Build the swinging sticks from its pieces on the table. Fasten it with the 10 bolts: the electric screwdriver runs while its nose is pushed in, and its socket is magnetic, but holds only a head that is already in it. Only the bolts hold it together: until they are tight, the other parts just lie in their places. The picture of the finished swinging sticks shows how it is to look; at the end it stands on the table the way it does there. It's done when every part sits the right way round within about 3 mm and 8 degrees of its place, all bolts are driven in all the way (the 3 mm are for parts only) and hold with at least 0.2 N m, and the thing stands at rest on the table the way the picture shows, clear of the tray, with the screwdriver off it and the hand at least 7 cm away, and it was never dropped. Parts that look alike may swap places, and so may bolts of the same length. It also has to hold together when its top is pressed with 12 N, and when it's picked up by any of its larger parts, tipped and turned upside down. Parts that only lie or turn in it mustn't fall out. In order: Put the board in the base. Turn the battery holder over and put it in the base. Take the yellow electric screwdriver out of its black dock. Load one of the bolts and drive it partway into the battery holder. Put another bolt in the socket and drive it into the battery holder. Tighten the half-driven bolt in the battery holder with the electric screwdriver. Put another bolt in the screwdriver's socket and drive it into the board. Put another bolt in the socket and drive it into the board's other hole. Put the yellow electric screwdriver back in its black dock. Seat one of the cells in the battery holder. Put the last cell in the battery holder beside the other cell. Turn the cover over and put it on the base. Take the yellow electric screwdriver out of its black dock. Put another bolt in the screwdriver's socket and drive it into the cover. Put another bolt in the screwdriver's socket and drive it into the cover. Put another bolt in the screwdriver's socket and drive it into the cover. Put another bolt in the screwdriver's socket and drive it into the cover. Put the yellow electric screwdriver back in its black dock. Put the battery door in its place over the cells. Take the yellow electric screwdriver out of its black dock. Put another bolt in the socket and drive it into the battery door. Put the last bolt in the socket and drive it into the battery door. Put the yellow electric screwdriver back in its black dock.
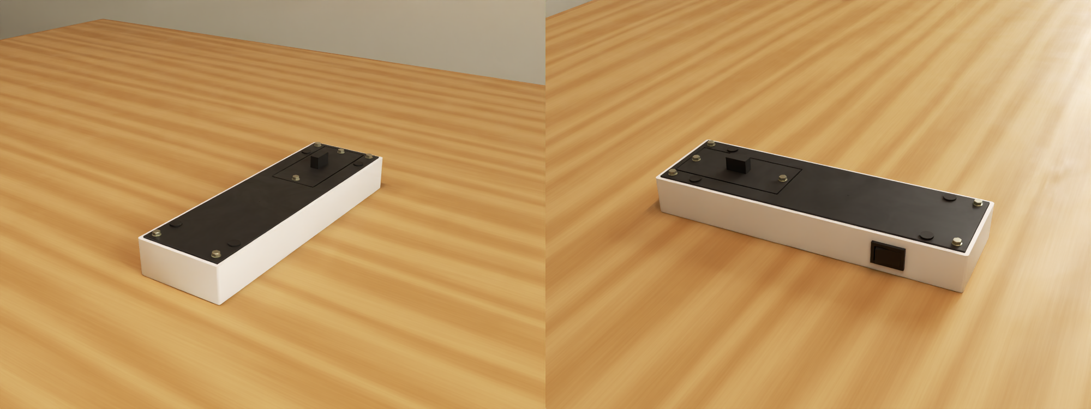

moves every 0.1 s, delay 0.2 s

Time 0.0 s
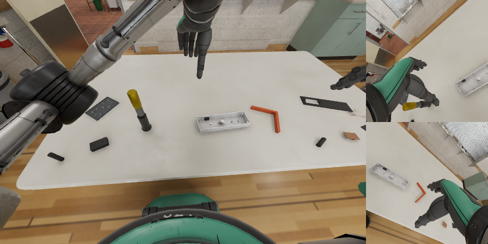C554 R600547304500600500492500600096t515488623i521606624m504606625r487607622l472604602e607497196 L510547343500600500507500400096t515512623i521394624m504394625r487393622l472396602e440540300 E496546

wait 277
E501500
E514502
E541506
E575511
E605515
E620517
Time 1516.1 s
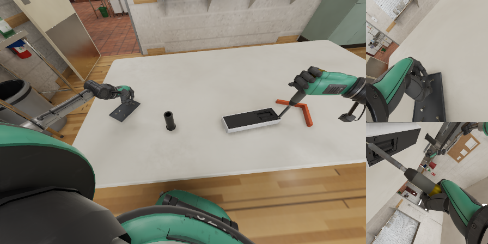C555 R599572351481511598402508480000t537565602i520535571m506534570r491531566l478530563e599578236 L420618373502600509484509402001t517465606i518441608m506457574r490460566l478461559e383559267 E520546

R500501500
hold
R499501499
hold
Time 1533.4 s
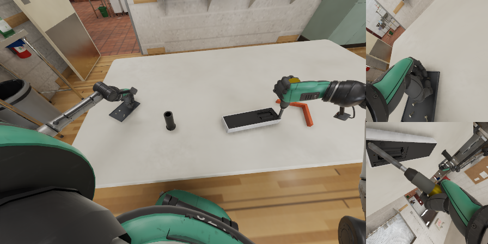C555 R585575348485510598412544482000t537565602i520535571m505534570r491531566l478530563e590587233 L420623372500600504508504400004t517467606i518439608m506457574r490460566l478461559e387566268 E520546

R500479500 L500500500
R500489500
R500495499
hold
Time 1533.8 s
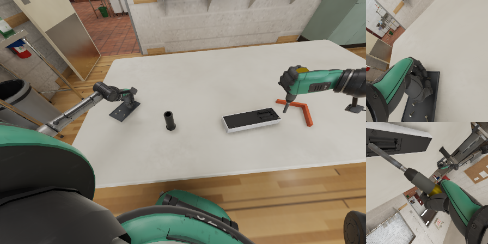C555 R585566348485510598412544482000t537565602i520535571m505534570r491531566l478530563e592585235 L420623372500600504508504400004t517467606i518439608m506457574r490460566l478461559e387566268 E520546

Rt497506497l500508482
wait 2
Rt497506496
L500501500
Rr499512485 L500502500
L500503500
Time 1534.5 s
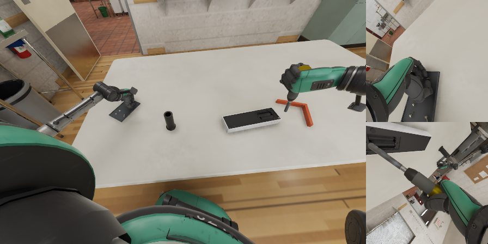C555 R585565348485510598412544482000t537565602i520535571m505534570r491531566l478530563e592585235 L420623372500600504508504400004t517467606i518439608m506457574r490460566l478461559e387566268 E520546

L499502500
L499502500
hold
Rm500511486 L500500500i499499500
hold
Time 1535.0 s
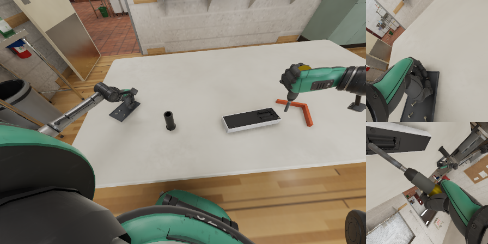C555 R585565348485510598412544482000t536565602i520535571m505534570r491531566l478530563e592585235 L420624372500600504508504400004t517467606i519440608m506457574r490460566l478461559e387567268 E520546

hold
hold
Rl500509482
Li499499501
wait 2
Ri501509486
hold
Rt497505497
Rm500511487
hold
L500500499t500495500i500505500
Ri502509486 Li501505500
Li501505500
Li501505499
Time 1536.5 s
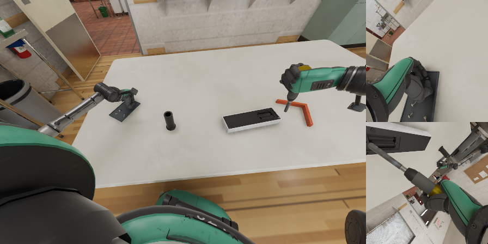C555 R585565348485510598412544482000t536565602i519535571m506534570r491531566l478530563e592585235 L420624372500600504508504400003t517466606i518440608m506457574r490460566l478461559e387567268 E520546

Li500505499
Lt500499500i500505500
Lt500498500
Lt500496500
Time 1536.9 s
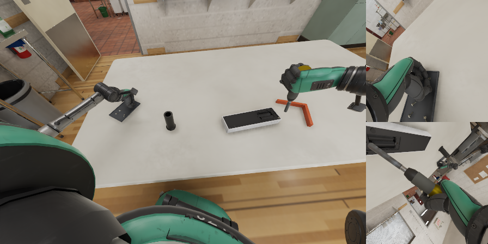C555 R585565348485510598412544482000t536565602i520535571m506534570r491531566l478530563e592585235 L420624372500600504508504400000t517462606i519446608m506457574r490460566l478461559e387567268 E520546

Rm499511487 Lt500500499i500501499
Lt500500499i500502499m500499499r500500498l501500499
Lm500500498r500500497l501500498
Rt498505497 Lt500498499m500500497
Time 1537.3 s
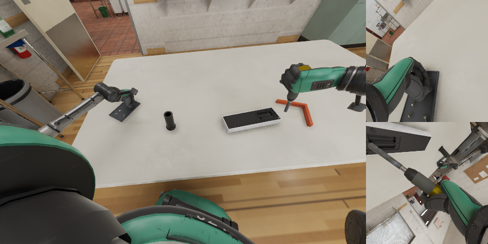C555 R585565348485510598412544482000t536565602i520535571m505534570r491531566l478530563e592585235 L420624372500600504508504400000t517461607i519448608m506457574r490460566l478461559e387567268 E520546

Lm500500498l500500498
Lr500499499
hold
L499497500t501498499m500500499
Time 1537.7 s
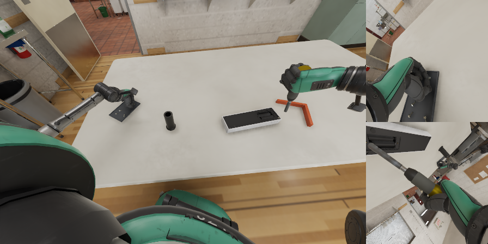C555 R585565348485510598412544482000t536565602i520535571m505534570r491531566l478530563e592585235 L420624372500600504508504400000t517462606i519448608m506457571r490460563l479461557e387567268 E520546

L499495500
L500490500
L500487499
L500488499r500500499
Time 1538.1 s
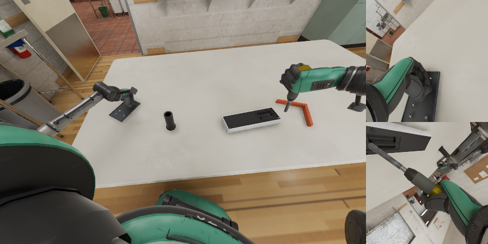C555 R585565348485510598412544482000t536565602i520535571m505534570r491531566l478530563e592585235 L420623372500600504508504400000t518462606i519449608m506457570r490459563l479461557e387566268 E520546

L499492499
L500495500
hold
hold
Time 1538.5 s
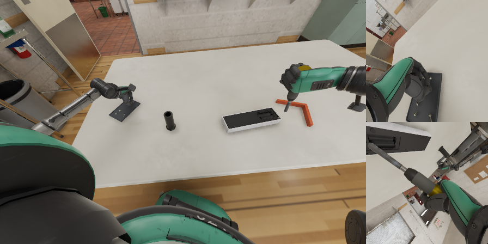C555 R585565348485510598412544482000t536565602i520535571m505534570r491531566l478530563e592585235 L420619372500600504508504400000t518462606i519449608m506457570r490459562l479461556e386565268 E520546

Rr498512486
Rl500508482
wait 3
R499498499m500511486
R495495498499499500500 L500497498
R490490497499498501500 L502493496500500499500
R481482495499497502500 L505487490499501496500
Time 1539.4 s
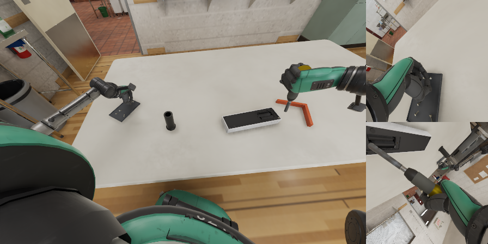C555 R584565348485510598412544482000t536565602i520535571m505534570r491531566l478530563e592585235 L420618372500600504508504400000t518462606i519449608m506457570r490459562l479461556e386564268 E520546

R472475493498496503500 L510482484498501492500
R465469492497495504500 L516480474497503487500
R462466492497494505500 L522480468497504484500
R460466492498494505500 L525480467497504482500
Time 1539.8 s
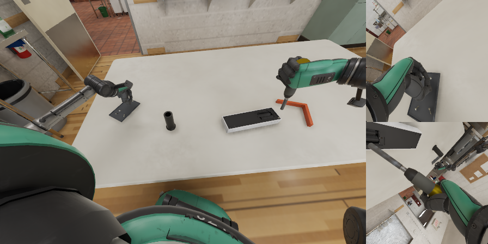C555 R576557345480511597411541478000t536565602i520535571m506534570r491531566l478530563e592584237 L423613367507600502507502400000t518462606i519449608m506457570r490459562l479461556e384563266 E520546

R461465491498494505500 L526480468496504481500
R461466491497493505500 L527480470495504480500
R461465491497493505500 L528480471495504480500
R459465491498493505500r499512485 L529480472496505480500
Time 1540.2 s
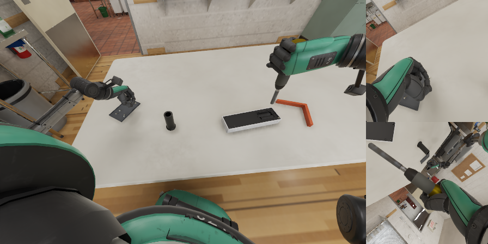C555 R560544342472512595411534470000t536565602i520535571m506534570r491531566l478530563e590582242 L434605354532595497501496400000t518462606i519449608m506457570r490459562l479461556e383566255 E520546

R460465491498494505500 L530480472496505480500
R460465491498494505500 L531479474496505480500
R461465492498494505500l499508482 L531480475496504480500
R460465491498493505500 L531482477496504480500t500499500
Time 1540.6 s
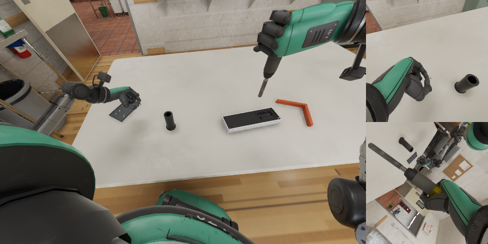C555 R543530338463513592412526461000t536565602i520535571m506534570r491531566l478530563e588578251 L447596343556583490494492401000t518462606i519449608m506457570r490459562l479461556e386572247 E520546

R460466491497493505500t498506497e495481520 L531483479496504480500
R460466491497494505500e499478518 L532483480496505480500
R461466492498494505500e503474516 L533484480496505480500
R461466491498494505500e505471516 L533485481496504481500
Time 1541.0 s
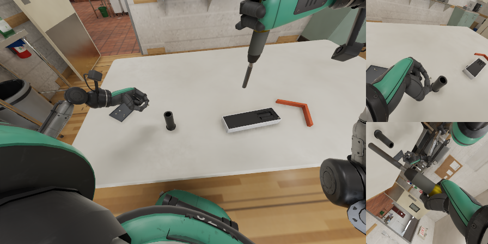C555 R529518335455513588414520453000t537565602i520535571m506534570r491531566l478530563e584571260 L458589335573567483487490401000t518462606i519449608m506457570r490459562l479461556e391578242 E520546

R462466491498494505500l500508482e504470515 L533486482496504481500
R465469491498494504500e503471514 L534486483496504480500i501502499
R470473493498495504500i501509485e500475512 L535486485496504480500
R479481495499496503500m499511487e499482508 L536487486496504481500i500502499
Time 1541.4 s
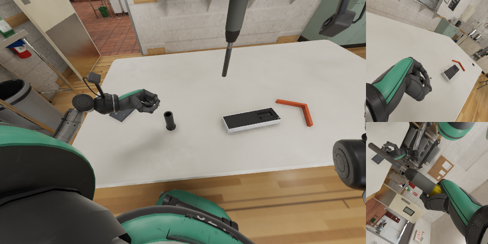C555 R511503331446512584417511445000t537565602i520535571m506534570r491531566l478530563e585560266 L474582326588541474477489403000t518462606i519449608m506457570r490459562l479461556e396583239 E520546

R487487497499497502500 L537487487497504481500t500498499
R495493499t497506496e501494502 L537487488497504480500
L538487489496504480500
Rm500511487 L538486491496504481500
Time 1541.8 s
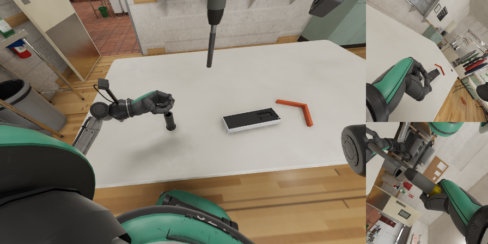C555 R502497329442511581420507441000t537565602i519535571m505534570r491531566l478530563e585552270 L489575320594515468469492405000t518462606i519449608m506457570r490459562l479461556e404590237 E520546

R500499499i502509486 L539486493496504482500
R500499499500500500500 L536487496497504483500
L532489497497503485500
L523492498498502489500
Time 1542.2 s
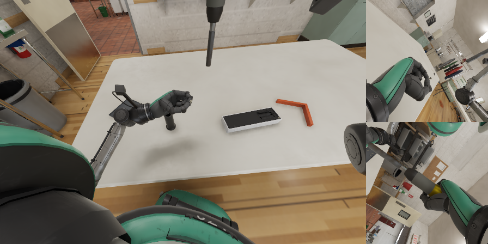C555 R502496329442511581420507441000t536565602i520535571m506534570r491531566l478530563e585551270 L505568317592488462462496408000t518462606i519449608m506457570r490459562l479461556e416596237 E520546

L514494499499501493500
Rr498512486 L506497500
Rt497505497
hold
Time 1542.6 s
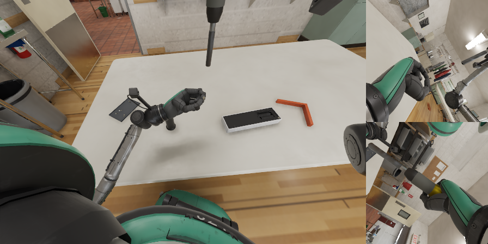C555 R502496329442511581420507441000t536565602i520535571m506534570r491531566l478530563e585552270 L513565316588474460459500409000t518462606i519449608m506457570r490459562l479461556e426600239 E520546

Rr499512486
Rl501509482
hold
hold
hold
hold
Rl500508481
hold
hold
Rt498505497l499508482
hold
hold
hold
hold
hold
hold
hold
Rr498512486
Rl500509482
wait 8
Rm499511487
Rt497506497r499512486
hold
R500502500500502499500
R501506500500504499500
R504513501499508500500
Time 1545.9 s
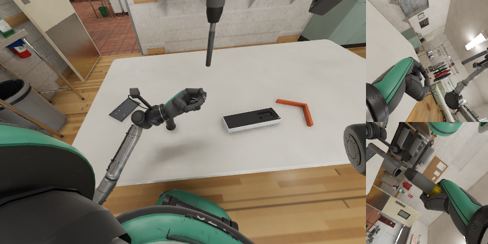C555 R502496329442511581420507441000t536565602i520535571m505534570r491531566l478530563e585552270 L513565316588474460459500409000t518462606i519449608m506457570r490459562l479461556e426600239 E520546

R506519501499511500500
R507525502499515500500
R507529502500517499500
R506530502500516499500
